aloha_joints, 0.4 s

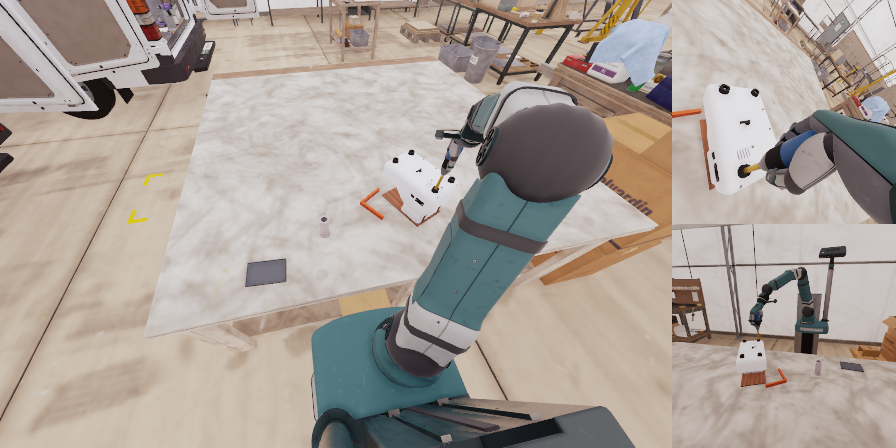R joints 34 15 100 31 -5, 535 -305 316, -7 -1 -100, 86 -50 -5, 27, tips 15 25 124, 23 69 125, 6 66 125. Torso joints 606. Base. Camera 12 161 789, 59 -10 -80, -17 -99 0
[0.592, 0.267, 1.744, 0.535, -0.080, 0.28, 0.015, 0.025, 0.124, 0.023, 0.069, 0.125, 0.006, 0.066, 0.125, 0.606, 0.000, 0.000, 0.000]

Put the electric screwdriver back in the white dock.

[0.585, 0.247, 1.701, 0.600, -0.070, 0.13, 0.021, 0.055, 0.114, 0.021, 0.052, 0.120, 0.006, 0.054, 0.121, 0.606, 0.000, 0.000, 0.000]
